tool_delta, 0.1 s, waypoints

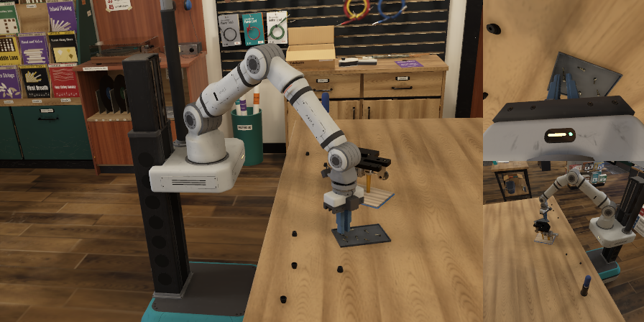R 246 726 1221, 0 100 0, 86 0 50, 11. Base. Camera 758, -3 38 93, 100 7 0

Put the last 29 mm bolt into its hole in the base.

R501501504500500500500 B500500500
